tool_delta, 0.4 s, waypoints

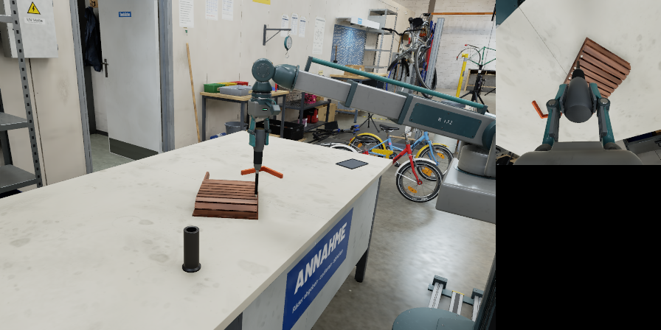R 49 295 1156, 0 100 1, -88 0 -47, 36. Base. Camera 540, 1 31 95, 100 -4 0

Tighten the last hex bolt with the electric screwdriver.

R528515502508483500490 B500500500
